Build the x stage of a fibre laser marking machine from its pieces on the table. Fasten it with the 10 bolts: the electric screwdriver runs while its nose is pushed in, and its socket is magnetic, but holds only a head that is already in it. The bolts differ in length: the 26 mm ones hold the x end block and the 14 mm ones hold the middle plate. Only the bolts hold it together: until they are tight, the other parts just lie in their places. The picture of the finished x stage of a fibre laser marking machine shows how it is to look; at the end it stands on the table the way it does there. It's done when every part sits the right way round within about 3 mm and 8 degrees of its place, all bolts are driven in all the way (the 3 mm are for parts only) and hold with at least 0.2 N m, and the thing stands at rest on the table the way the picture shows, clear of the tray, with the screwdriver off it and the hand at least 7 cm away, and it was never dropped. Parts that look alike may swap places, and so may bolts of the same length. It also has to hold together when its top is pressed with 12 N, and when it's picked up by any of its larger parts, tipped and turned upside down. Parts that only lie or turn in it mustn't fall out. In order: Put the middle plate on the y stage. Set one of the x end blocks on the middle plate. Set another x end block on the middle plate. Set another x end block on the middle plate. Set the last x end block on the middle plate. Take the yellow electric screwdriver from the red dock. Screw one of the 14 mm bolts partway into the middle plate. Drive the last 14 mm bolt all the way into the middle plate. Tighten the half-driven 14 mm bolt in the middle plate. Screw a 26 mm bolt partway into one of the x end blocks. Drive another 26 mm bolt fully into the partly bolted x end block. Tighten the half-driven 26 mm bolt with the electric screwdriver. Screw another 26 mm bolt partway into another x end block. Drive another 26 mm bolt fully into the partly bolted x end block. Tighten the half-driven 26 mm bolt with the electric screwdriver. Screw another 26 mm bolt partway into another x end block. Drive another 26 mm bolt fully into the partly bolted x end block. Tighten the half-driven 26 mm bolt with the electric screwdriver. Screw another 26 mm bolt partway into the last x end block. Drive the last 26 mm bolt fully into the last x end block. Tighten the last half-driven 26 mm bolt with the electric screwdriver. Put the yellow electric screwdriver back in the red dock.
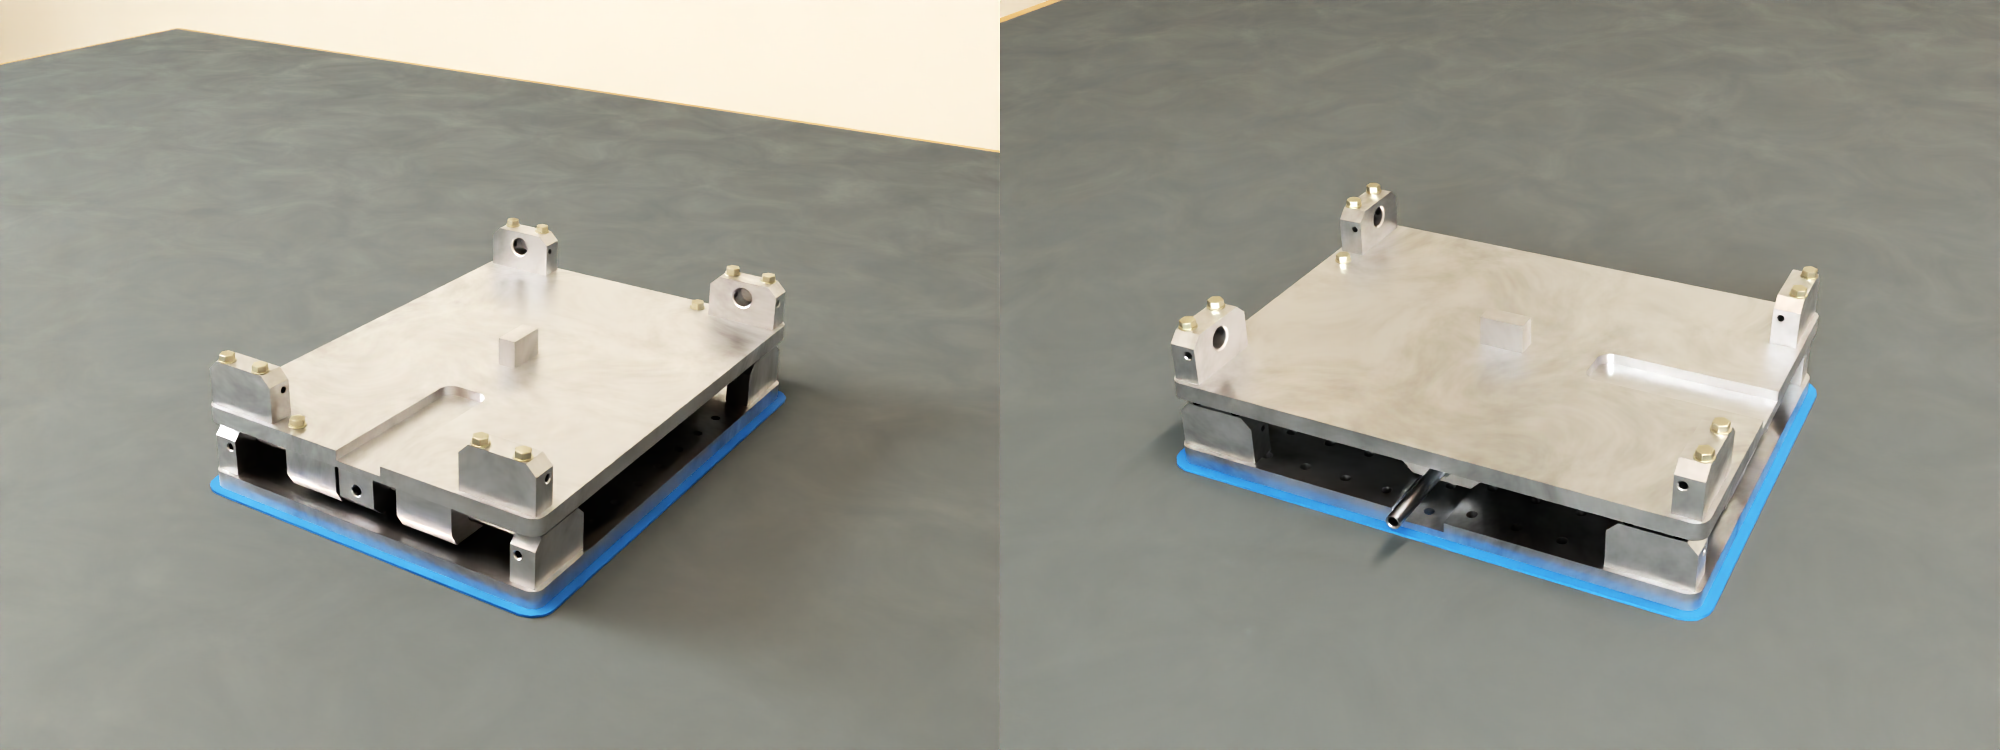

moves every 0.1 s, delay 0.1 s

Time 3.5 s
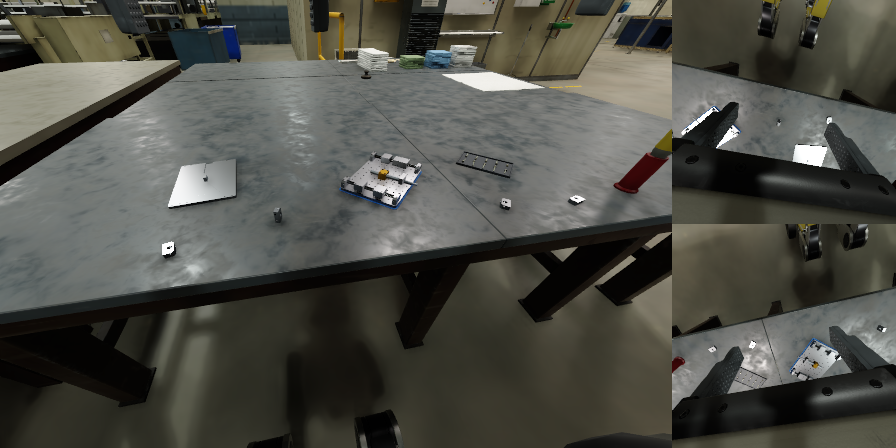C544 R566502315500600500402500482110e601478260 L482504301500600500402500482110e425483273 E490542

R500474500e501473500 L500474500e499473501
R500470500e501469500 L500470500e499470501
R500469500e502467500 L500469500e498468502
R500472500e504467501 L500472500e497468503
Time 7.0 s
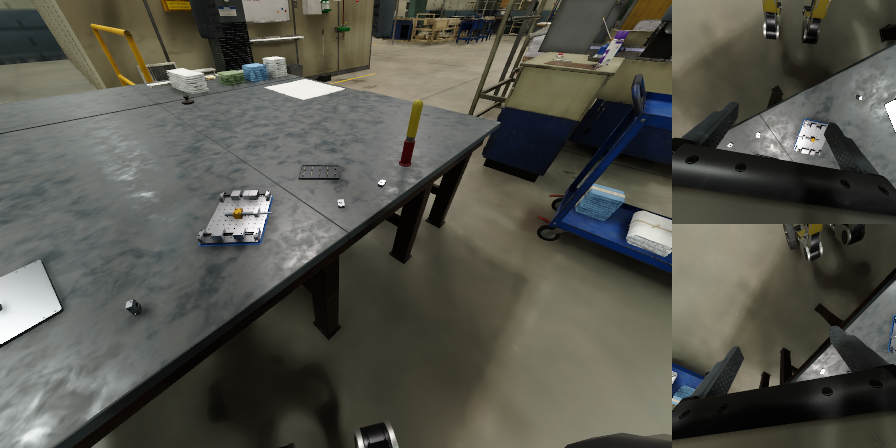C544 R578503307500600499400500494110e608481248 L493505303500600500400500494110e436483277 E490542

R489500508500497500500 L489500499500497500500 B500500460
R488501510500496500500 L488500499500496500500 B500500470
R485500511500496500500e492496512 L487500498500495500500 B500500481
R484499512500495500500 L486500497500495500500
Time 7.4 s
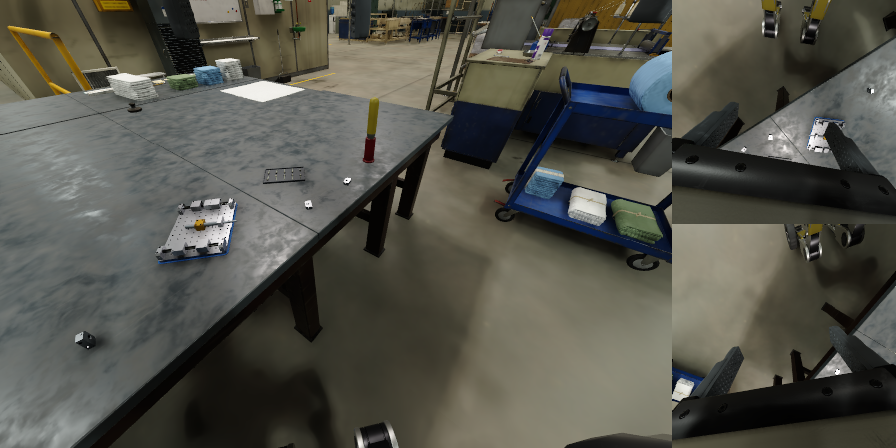C544 R573503310500600499401500489110e605480255 L488505303500600500401500489110e430483275 E490542

R485500512500495500500 L486500497500496500500 B507500499
R487500509500496500500 L488500498500496499500 B519500500
R492501507 L493501501 B533500500
L497501502499499500500 B545500500
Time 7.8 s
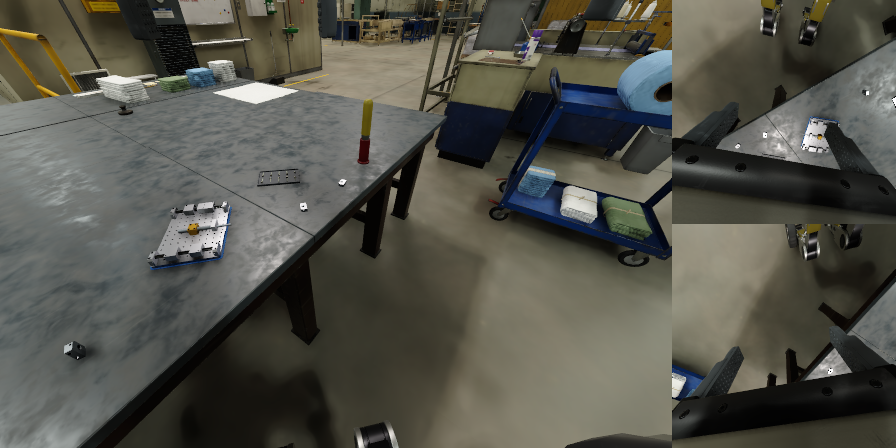C544 R567503315500600499402500483110e601478262 L483505302500600501402500483110e425484276 E490542

R499501502 B554500499
L500500501 B559500499
R500500501 B561500499
B560500499
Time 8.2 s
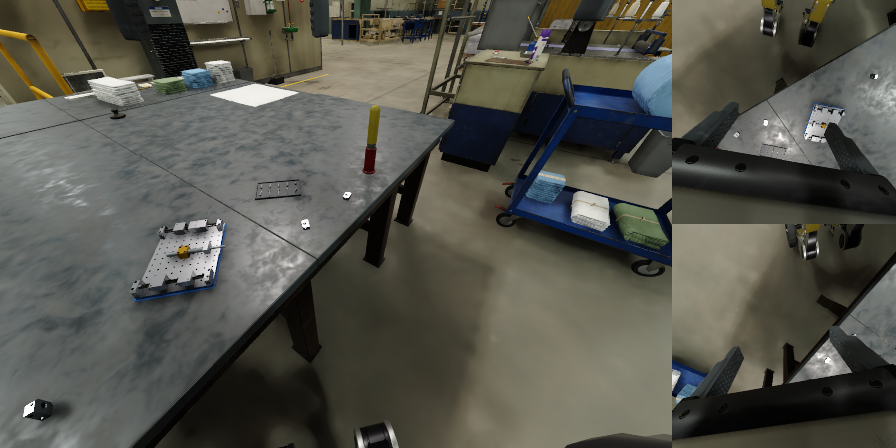C544 R566503315500600499402500483110e600478263 L482505301500600500402500482110e424484277 E490542

B555500499
R499500500 B548500500
B538500500
B526500500
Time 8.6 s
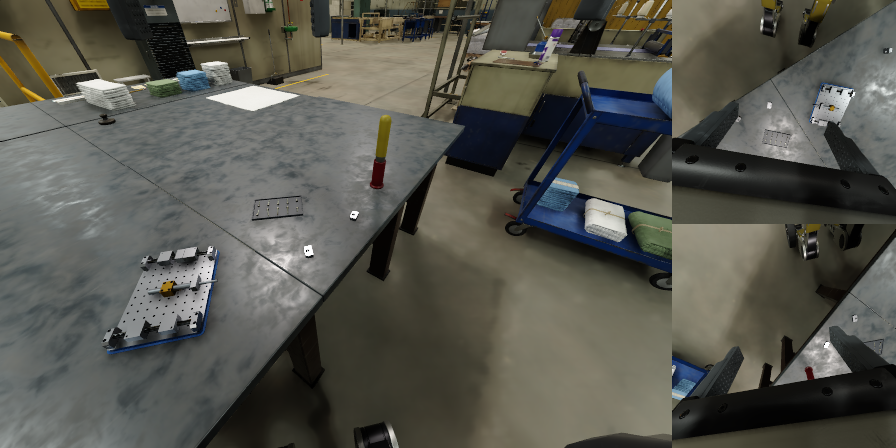C544 R566503315500600499402500483110e600478261 L482505302500600500402500482110e425484275 E490542

B512500500
R501499498501499500500 L500499498 B502500504
R497499500 L497499497500499500500 B498500512
R491500505500498500500 L492500497500497500500 B499500524
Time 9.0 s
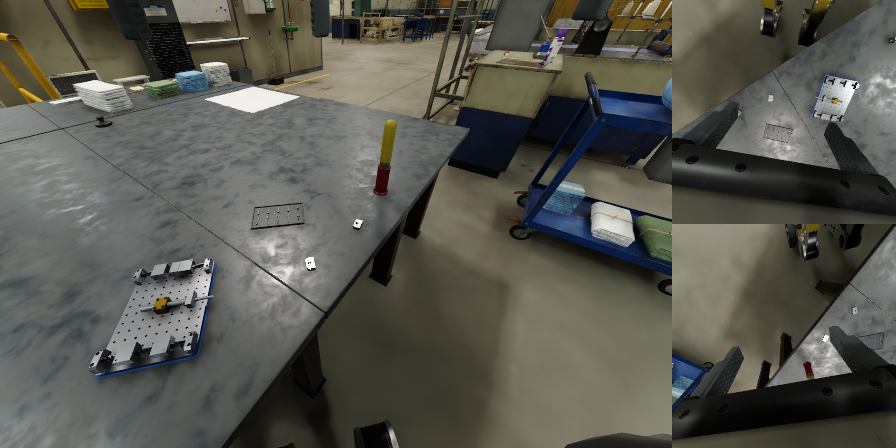C544 R566503315500600500402500482110e600478261 L482505302500600500402500482110e424484273 E490542

R485500510500496500500 L487501498500496500500 B500500536
R483500511500495500500 L485500498500495500500e488498493 B501500546
R483500509500495500500 L486499496500495500500 B501500555
R485500508500495500500 L488499496500496500500 B501500563
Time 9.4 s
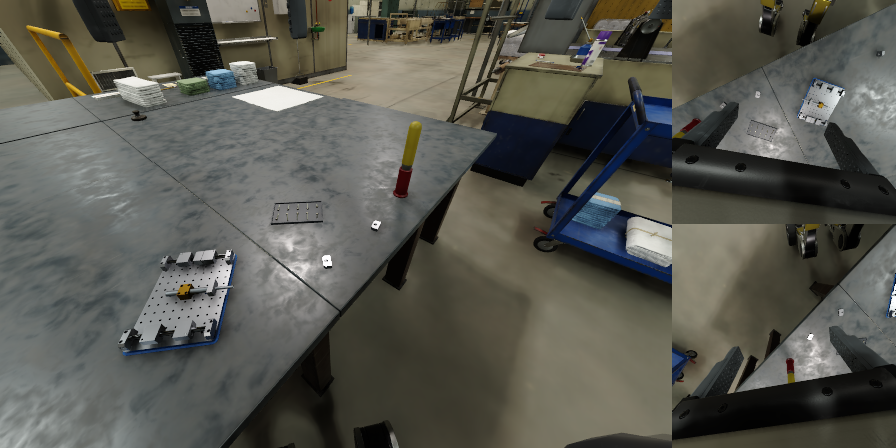C544 R560503319500600500403500476110e594475266 L477505300500600500403500476110e418483269 E490542

R486500507500496500500 L489501496500496500500 B500500569
R488500506500497500500 L491500496500497500500 B500500573
R490500504 L493500497500498500500 B500500576
R493500503501498500500 L495500498500498500500 B500500577
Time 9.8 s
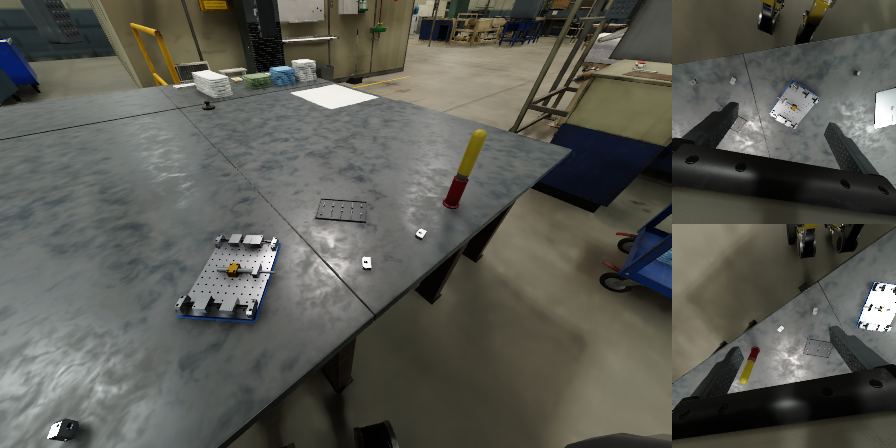C544 R555503322500600499404500471110e590474270 L473505299500600500404500471110e414484267 E490542

R496500502 L497500499 B500500577
B500500574
R503500499 L502500501 B500500569
R506500497500501501500 L505500502500502500500 B500500563
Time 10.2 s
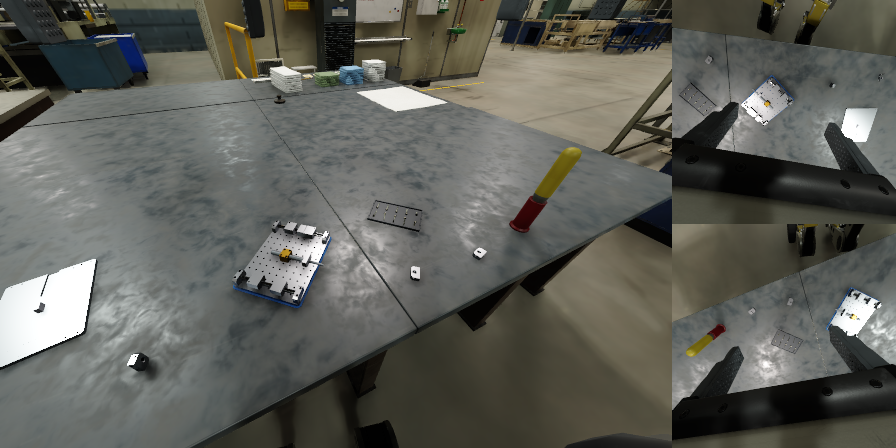C544 R553503323500600500405500470110e590474270 L472505298500600500405500469110e414484267 E490542

R509500496500503501500 L507500502 B500500556
R511500495500503500500 L508500503500503500500 B500500547
R513500493500503500500 L510500503500504500500 B500500536
R516500492500504500500 L513500504500504501500 B500500525
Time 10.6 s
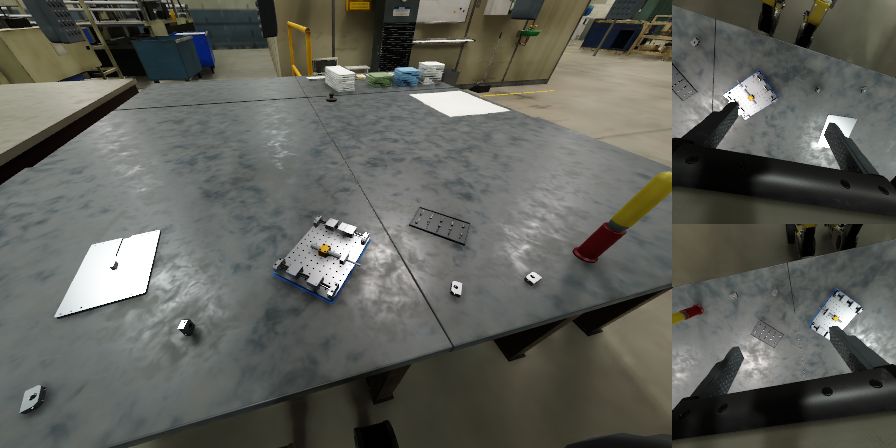C544 R557503321500600500404500473110e595475266 L475505299500600500404500473110e418484270 E490542

R518500490500505500500 L514500504500504501500 B500500514
R517500490500505500500 L514500504500505500500
R515500491500505500500 L512500503500505500500
R511500493 L509500502500503500500
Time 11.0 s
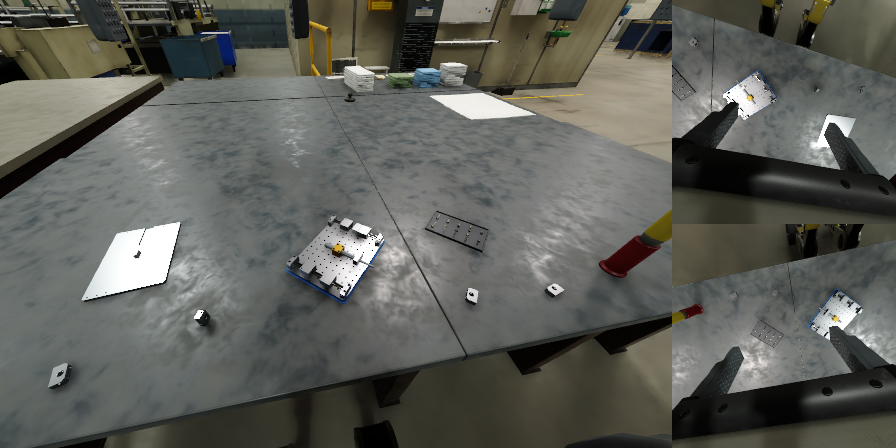C544 R564503317500600500402500480110e600478260 L480505301500600500402500480110e424484273 E490542

R506500496499502500500 L505500501
L502500501500501499500
hold
hold
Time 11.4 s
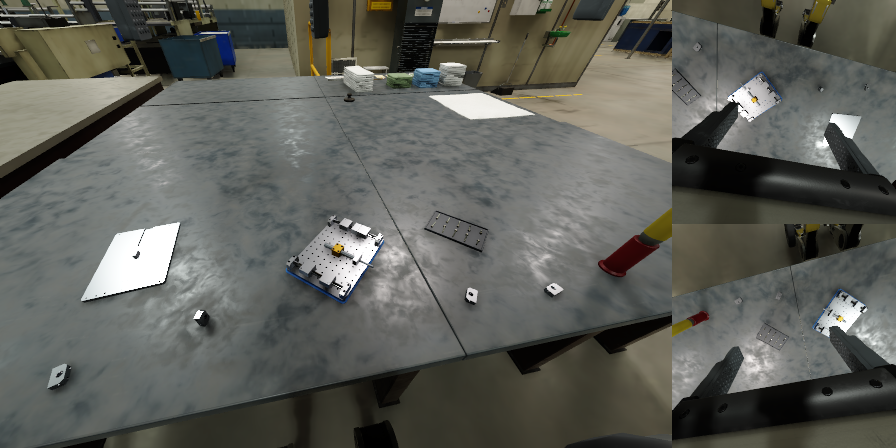C544 R566503315500600499402499483110e601478260 L482505302500600500402500482110e425484274 E490542

hold
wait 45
L495505502500495500491e495499497
L483516507500484500500e482496488
L472525511500474500487e474492479
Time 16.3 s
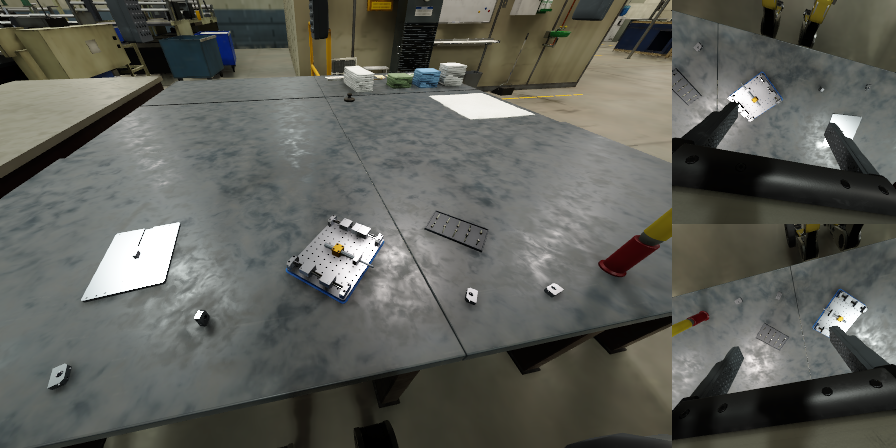C544 R566503315500600499402499483110e601478260 L481507302500600500403500476101e421483271 E490542

L467529513500471500500e473494478
L466530513500470500492
L466530513500470500500
L466530513500471500491e476509492
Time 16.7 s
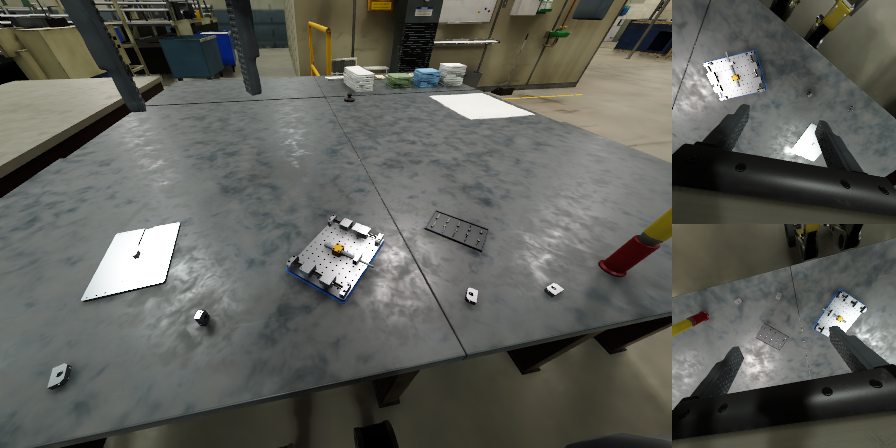C544 R566503315500600499402499483110e601478260 L466520308500600500423500437084e410484265 E490542

L467530512500471500500
L468529513500470500491
L468529513500470500500
L468529513501471500491
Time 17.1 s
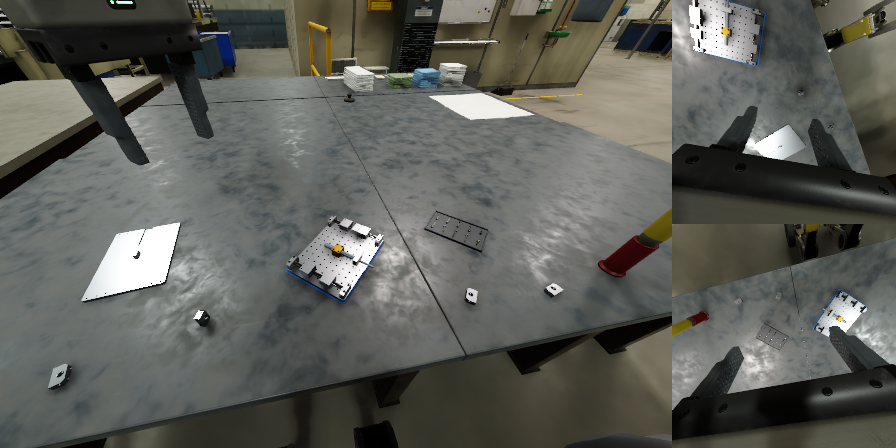C544 R566503315500600499402499483110e601478260 L452533314501600500458500409066e401489262 E490542

L467529514501471501500e487509495
L467530514500471501492
L467529514500471500500
L467530513500471500491
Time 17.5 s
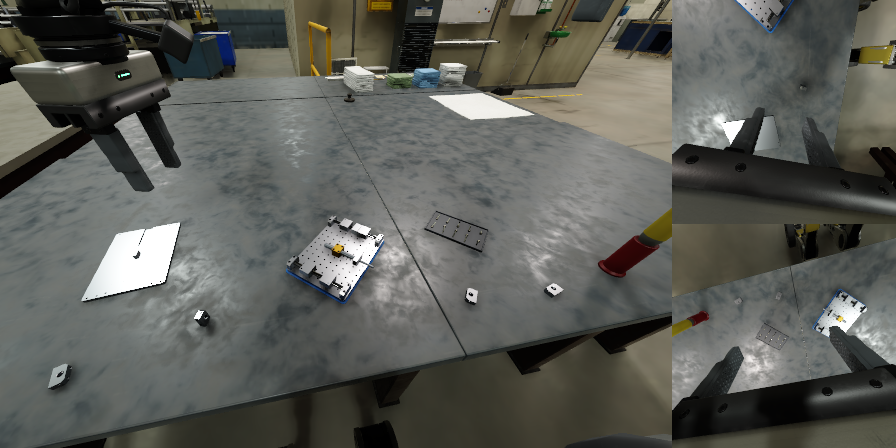C544 R566503315500600499402499483110e601478260 L437546320500600500502500400049e395494261 E490542

L467530513500470500500
L468529513500470500491
L467530512500471500500
L466530512500471501495e491518502
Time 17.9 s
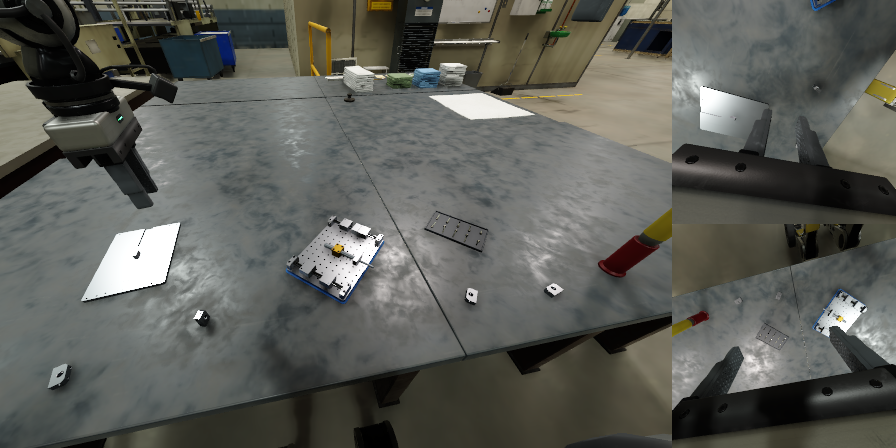C544 R566503315500600499402499483110e601478260 L423559325500600500546500411031e391500261 E490542

L467529513501471501500
L468529513501471500500e492522504
L467530513500470500500
L467531513500470500500
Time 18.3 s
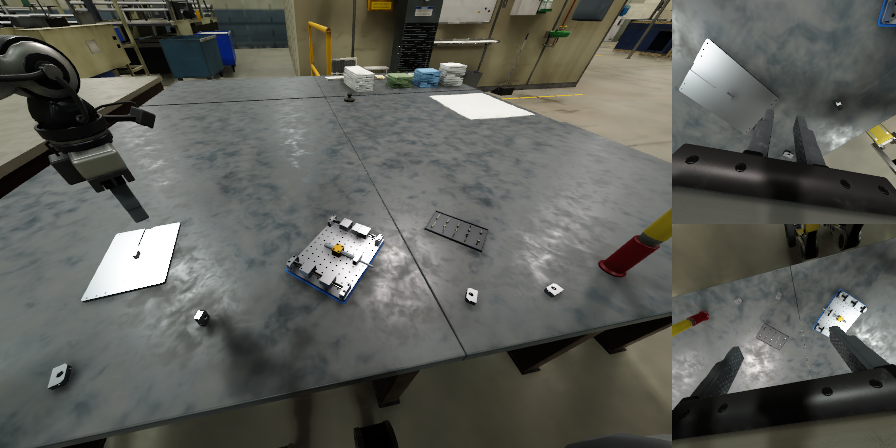C544 R566503315500600499402499483110e601478260 L408572331500600500580500440026e388509263 E490542

L468530514500471501500
L468529513500471501500e499523509
L468529513501471500500
L468530512501471500500
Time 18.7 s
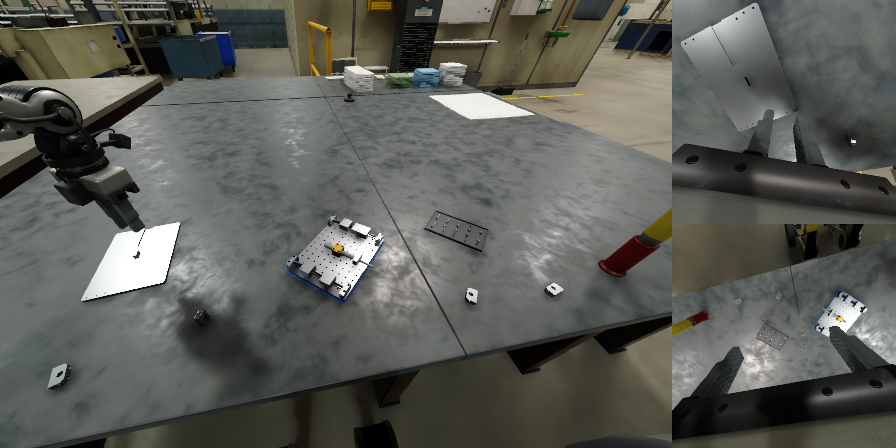C544 R566503315500600499402499483110e601478260 L394586337500600499598500481026e388518267 E490542

L471530512500473500500
L473530512500475501500
L478529510501480501500
L484524506501486500500
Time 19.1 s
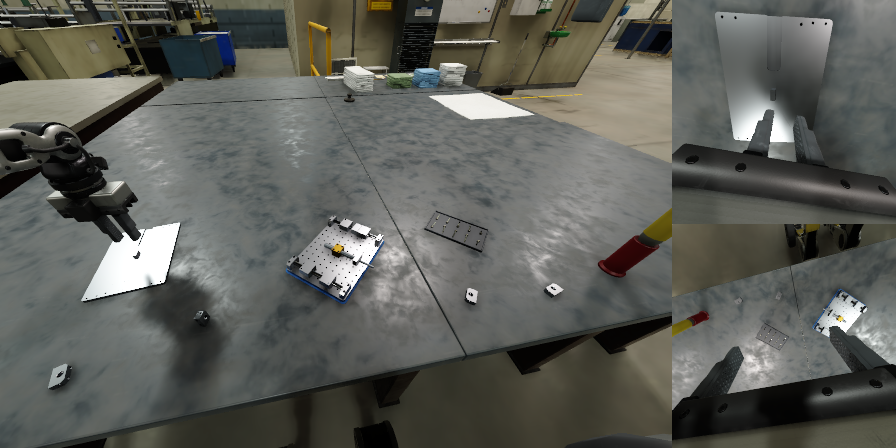C544 R566503315500600499402500483110e601478260 L381599342500600499598500521026e392528273 E490542

L493512503
hold
L500499501500500501500
hold
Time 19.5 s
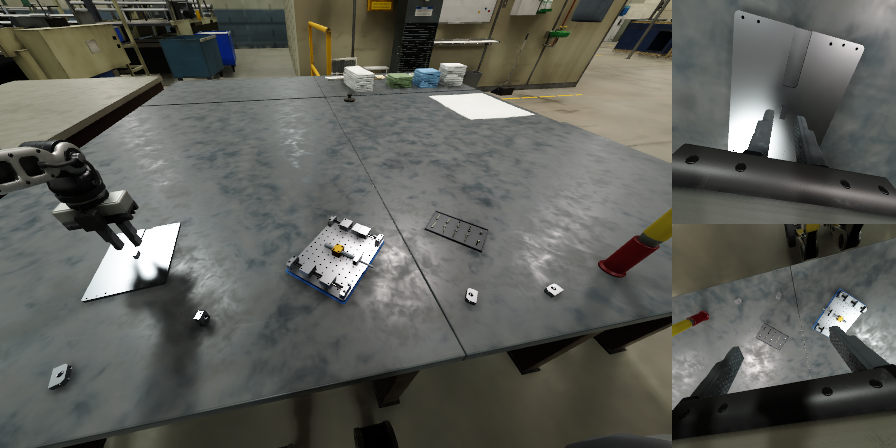C544 R566503315500600499402499483110e601478260 L379604343500600500596500529026e393530275 E490542

hold
hold
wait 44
L500501500500500500503
L500506499
